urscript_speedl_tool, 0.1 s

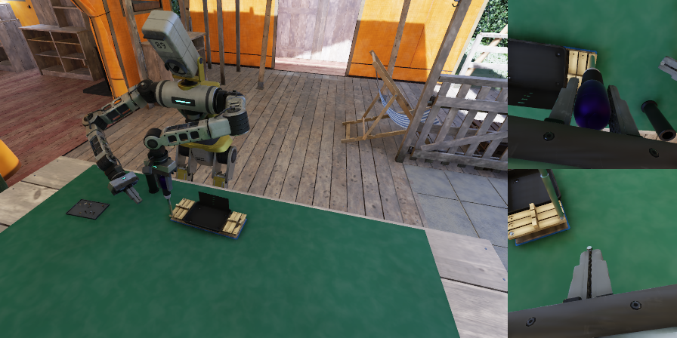R -474 766 821, 66 58 -47, -51 -11 -86, 2. L -335 663 795, 0 100 -1, -92 0 40, 35. Base. Camera 852, 1 59 81, 100 -2 0

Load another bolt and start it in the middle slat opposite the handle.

speedl(in_tool([0.000, 0.000, 0.000, 0.00, 0.00, 0.00]), a=5) # right
rq_move(255) # right
speedl(in_tool([0.008, 0.004, -0.060, -0.12, 0.02, 0.00]), a=5) # left
rq_move(255) # left
set_base([0.000, 0.000, 0.00])
